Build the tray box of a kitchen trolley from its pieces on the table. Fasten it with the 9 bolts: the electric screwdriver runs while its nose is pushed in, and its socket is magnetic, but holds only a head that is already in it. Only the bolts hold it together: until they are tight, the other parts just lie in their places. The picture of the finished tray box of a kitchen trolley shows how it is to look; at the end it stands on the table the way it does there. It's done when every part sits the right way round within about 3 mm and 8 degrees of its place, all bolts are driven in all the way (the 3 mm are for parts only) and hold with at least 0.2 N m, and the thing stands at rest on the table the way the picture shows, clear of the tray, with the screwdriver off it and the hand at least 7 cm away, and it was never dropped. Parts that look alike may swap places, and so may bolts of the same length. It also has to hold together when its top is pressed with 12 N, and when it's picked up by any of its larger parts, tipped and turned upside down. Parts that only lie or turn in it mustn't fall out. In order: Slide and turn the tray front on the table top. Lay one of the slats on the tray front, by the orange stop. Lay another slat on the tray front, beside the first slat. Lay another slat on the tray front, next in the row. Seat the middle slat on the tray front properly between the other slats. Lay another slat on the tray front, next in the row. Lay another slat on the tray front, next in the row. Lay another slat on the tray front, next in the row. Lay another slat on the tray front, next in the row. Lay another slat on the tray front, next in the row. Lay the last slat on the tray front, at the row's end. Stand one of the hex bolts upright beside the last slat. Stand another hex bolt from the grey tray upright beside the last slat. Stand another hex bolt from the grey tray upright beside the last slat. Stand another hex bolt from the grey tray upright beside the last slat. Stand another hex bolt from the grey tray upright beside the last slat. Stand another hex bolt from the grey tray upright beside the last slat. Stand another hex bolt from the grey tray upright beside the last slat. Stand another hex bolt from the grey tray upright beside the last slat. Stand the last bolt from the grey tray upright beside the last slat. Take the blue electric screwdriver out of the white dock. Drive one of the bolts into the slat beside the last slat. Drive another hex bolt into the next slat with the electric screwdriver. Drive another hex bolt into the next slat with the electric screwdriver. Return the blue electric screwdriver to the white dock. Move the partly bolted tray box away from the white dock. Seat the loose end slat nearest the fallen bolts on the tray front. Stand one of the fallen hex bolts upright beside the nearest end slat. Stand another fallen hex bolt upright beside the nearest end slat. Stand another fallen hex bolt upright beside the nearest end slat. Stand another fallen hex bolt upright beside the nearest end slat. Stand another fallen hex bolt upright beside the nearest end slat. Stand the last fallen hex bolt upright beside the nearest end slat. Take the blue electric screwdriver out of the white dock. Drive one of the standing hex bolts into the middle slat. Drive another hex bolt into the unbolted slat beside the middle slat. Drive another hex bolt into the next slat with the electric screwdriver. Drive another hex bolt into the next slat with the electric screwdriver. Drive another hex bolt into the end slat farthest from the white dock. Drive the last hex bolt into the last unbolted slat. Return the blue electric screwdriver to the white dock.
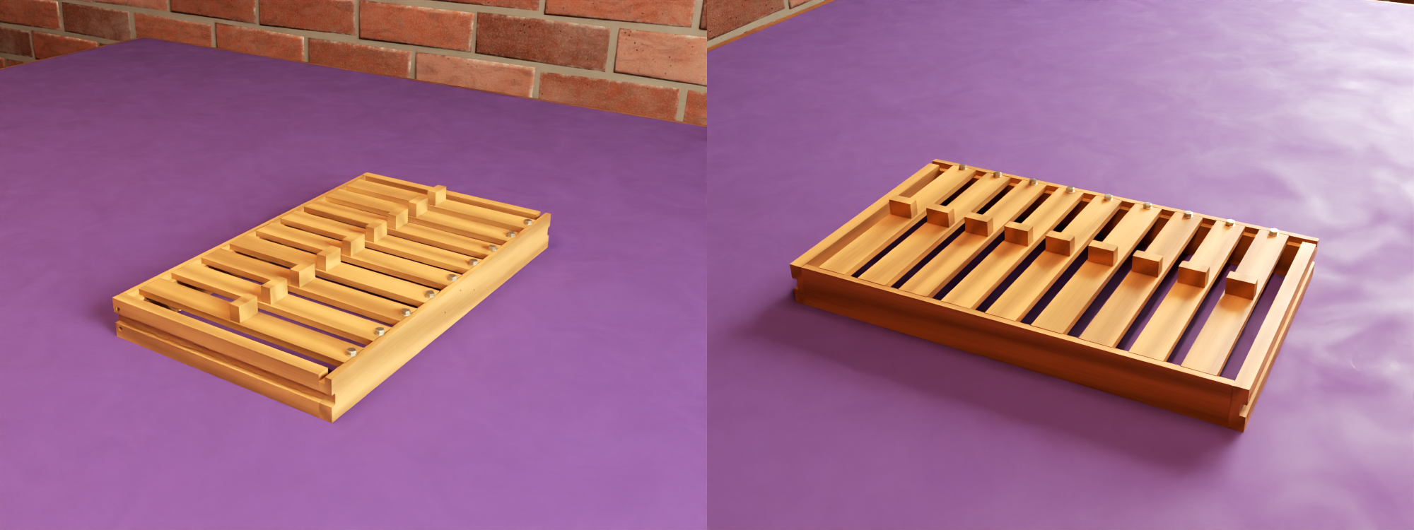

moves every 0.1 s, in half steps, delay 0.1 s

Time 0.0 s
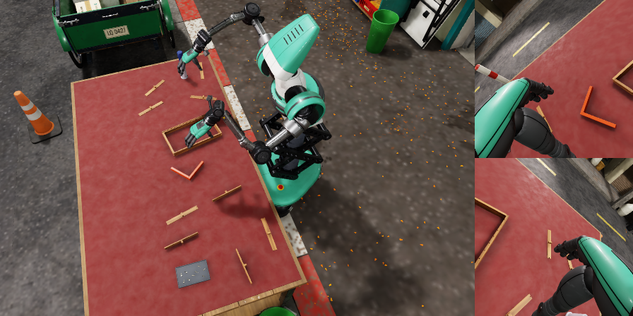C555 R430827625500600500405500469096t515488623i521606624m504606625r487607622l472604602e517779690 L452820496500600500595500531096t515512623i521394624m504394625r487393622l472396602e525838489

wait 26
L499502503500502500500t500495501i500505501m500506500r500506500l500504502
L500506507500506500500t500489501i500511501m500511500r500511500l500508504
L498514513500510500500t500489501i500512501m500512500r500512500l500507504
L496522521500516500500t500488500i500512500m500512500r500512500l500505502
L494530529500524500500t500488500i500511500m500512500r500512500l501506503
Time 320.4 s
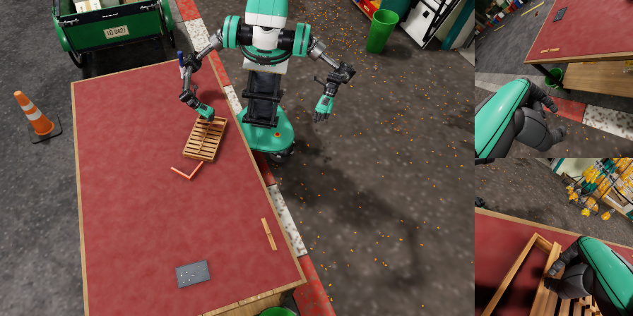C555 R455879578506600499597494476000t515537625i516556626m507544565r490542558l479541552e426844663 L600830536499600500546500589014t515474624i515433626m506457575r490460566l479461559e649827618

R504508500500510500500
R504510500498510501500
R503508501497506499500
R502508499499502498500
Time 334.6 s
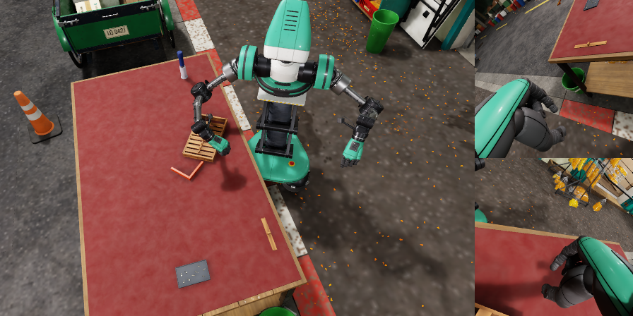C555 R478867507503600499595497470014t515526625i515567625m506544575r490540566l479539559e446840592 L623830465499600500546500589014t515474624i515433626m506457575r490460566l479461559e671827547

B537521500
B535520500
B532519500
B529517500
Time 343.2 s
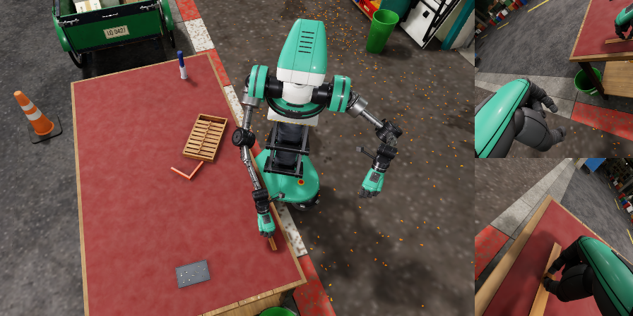C555 R535890406502600494528494404000t515536625i516557626m506544574r490540566l479539559e505842513 L635830427499600500546500589014t515474624i515433626m506457575r490460566l479461559e684827509

Rt500504498i501494498m500500499r500500499
Rt501507497i502489497m500500497r500500497l500500498
Ri501490497
Rm500500497r500500497l501500497
R500500500i501492498m500500497r500500497
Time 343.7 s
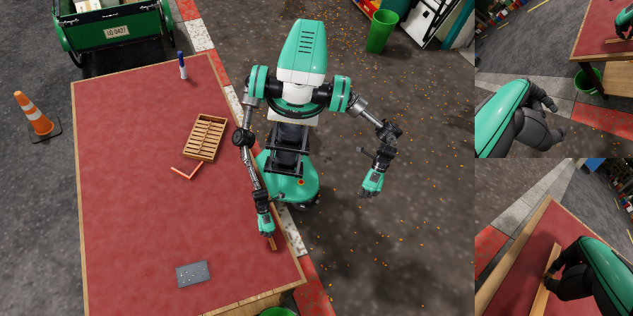C555 R535890406502600494528494404000t515538624i516556625m506544572r490540564l479539558e505842513 L635830427499600500546500589014t515474624i515433626m506457575r490460566l479461559e684827509

R500496500m500500497r500500497l500500498
R500488500m500500497r500500497l500500498
R500470500m500500497l500500498
R500452500m500500497r500501498l500501498
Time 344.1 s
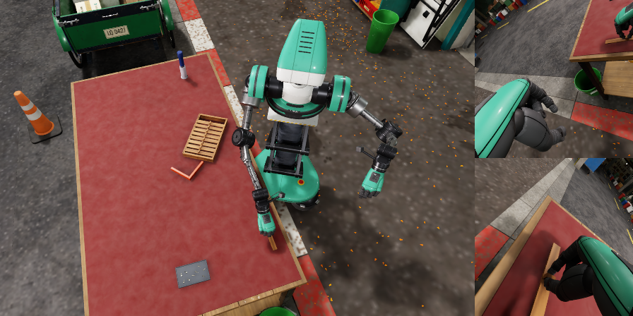C555 R535889406502600494528494404000t515537624i516555626m506544568r490540560l479539555e504841513 L635830427499600500546500589014t515474624i515433626m506457575r490460566l479461559e684827509

R500432500m500500497
R500420500l500501499e482476492
R500428500r499501499l500501499
R498450501500502500500
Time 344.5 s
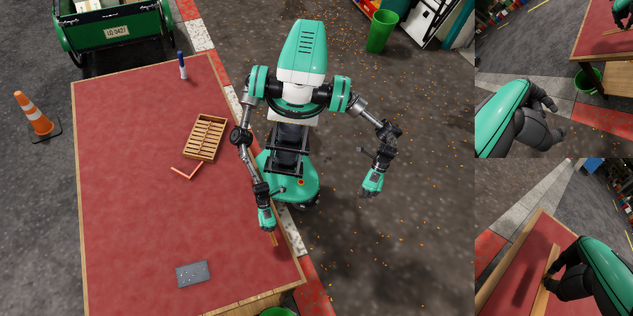C555 R535874406502600494528494404000t515537624i516555626m506544565r490541559l479540553e502838512 L635830427499600500546500589014t515474624i515433626m506457575r490460566l479461559e684827509

R500474500r500501499
R501492502r500501499
hold
hold
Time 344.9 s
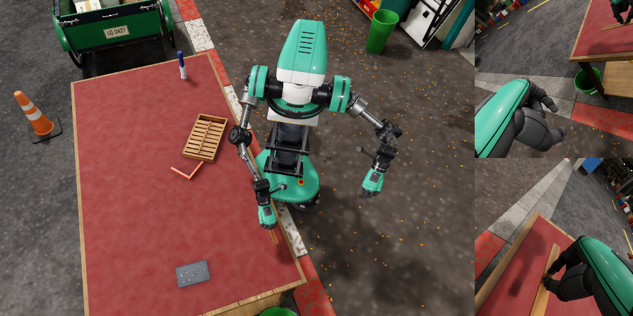C555 R535869406502600494527493404000t515537624i516555626m506544565r490542557l479541552e500836511 L635830427499600500546500589014t515474624i515433626m506457575r490460566l479461559e684827509

hold
R500498500
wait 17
B499499500
B495497500
B489494500
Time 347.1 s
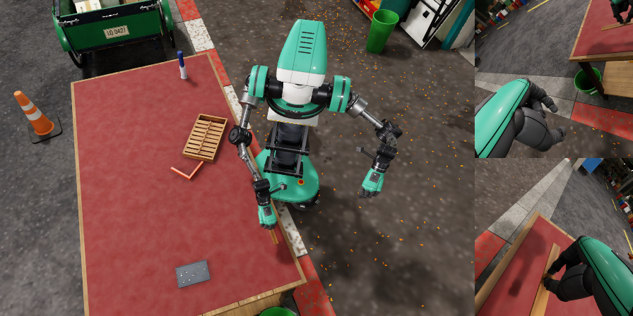C555 R535869406502600494527494404000t515537624i516555626m506544565r490542557l479541552e500836511 L635830428499600500546500589014t515474624i515433626m506457575r490460566l479461559e684827509

B483491500
B478487500
B472484500
B466481500
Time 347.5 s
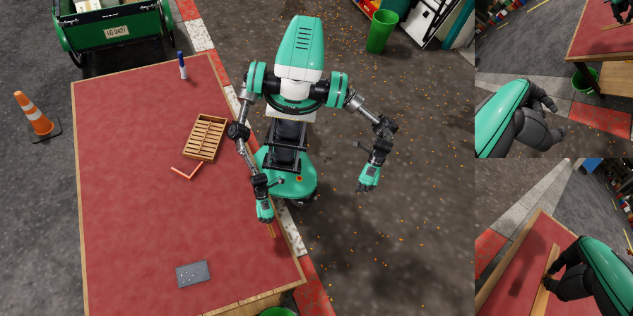C555 R532869415502600494527494404000t515537624i516555626m506544565r490542557l479541552e498836518 L632830436499600500546500589014t515474624i515433626m506457575r490460566l479461559e681827517

B461478500
B457475500
B453472500
B449470500
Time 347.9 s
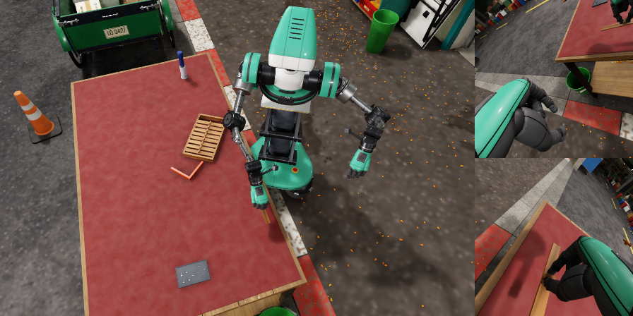C555 R526869434502600494527494404000t515537624i516555626m506544565r490542557l479541552e492836536 L626830456499600500546500589014t515474624i515433626m506457575r490460566l479461559e675827535

B446469500
B443467499
B440465499
B439465500
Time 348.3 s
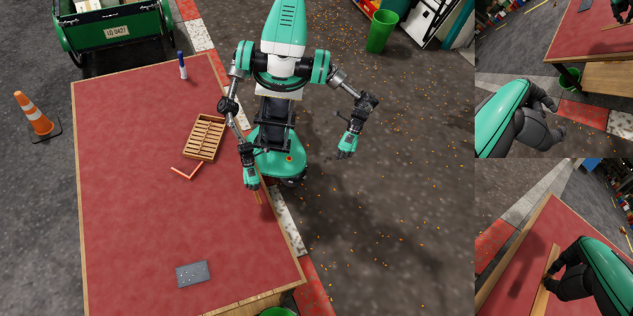C555 R517869460502600494527494404000t515537624i516555626m506544565r490542557l479541552e484836562 L617830482499600500546500589014t515474624i515433626m506457575r490460566l479461559e667827560

B438465500
B437464500
B438464500
B439464500
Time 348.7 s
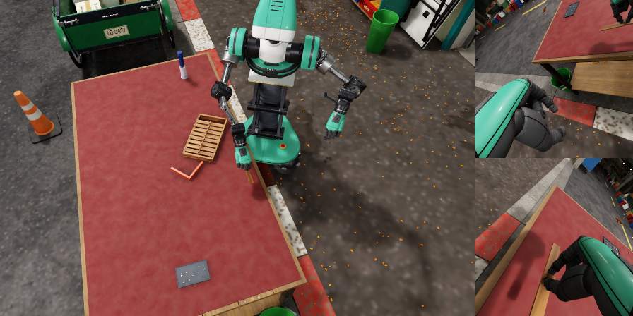C555 R507869490502600494527494404000t515537624i516555626m506544565r490542557l479541552e474836592 L608830512499600500546500589014t515474624i515433626m506457575r490460566l479461559e657827589

B440465500
B442466500
B445468499
B447470500
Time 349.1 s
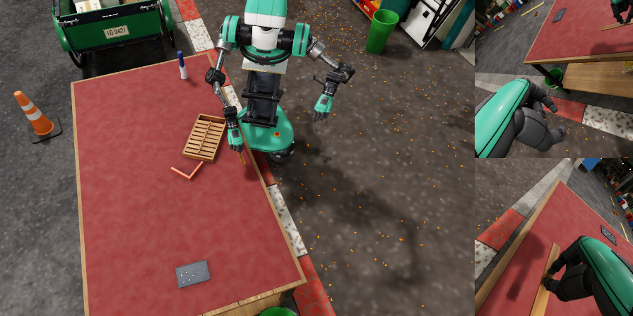C555 R498869518502600494527493404000t515537624i516555626m506544565r490542557l479541552e465836620 L598830540499600500546500589014t515474624i515433626m506457575r490460566l479461559e648827618

B451472500
B455474500
B460477500
B465480500
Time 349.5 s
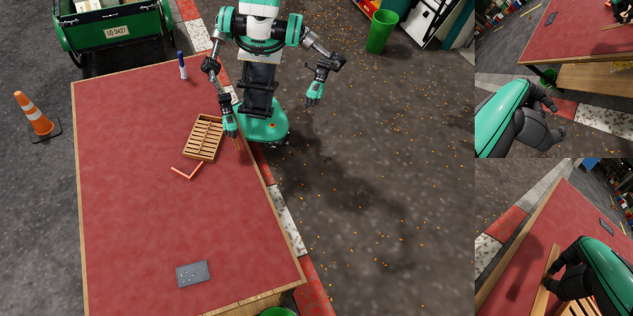C555 R490869541502600494527493404000t515537624i516555626m506544565r490542557l479541552e457836644 L590830563499600500546500589014t515474624i515433626m506457575r490460566l479461559e640827642

B470483500
B475486500
B481489500
B487492500
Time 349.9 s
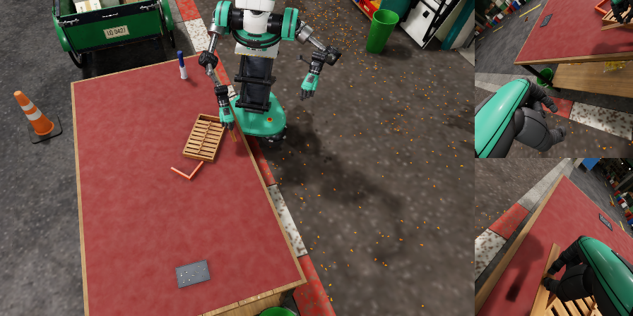C555 R486869555502600494527493404000t515537624i516555626m506544565r490542557l479541552e452836658 L586830576499600500546500589014t515474624i515433626m506457575r490460566l479461559e636827656

B493496500
hold
hold
hold
